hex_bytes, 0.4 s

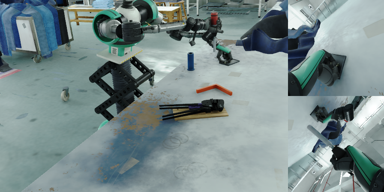R 418 435 1699, 97 9 -24, 23 17 96, 0, tips 37 64 103, 19 34 74, 5 33 74, -9 29 71, -21 27 69. L 471 722 1902, 4 100 -1, -99 4 16, 0, tips 18 -40 104, 19 -55 106, 7 -43 66, -10 -40 59, -21 -40 53. Base. Camera 720, -4 43 90, 100 9 0

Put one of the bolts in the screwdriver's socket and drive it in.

800800800800800800FFF8008008008008008008008008008008008008008008007FD8027D4800800800FFF8008008008008008008017F27DD7F47F87FA7FB7F07F2800800800
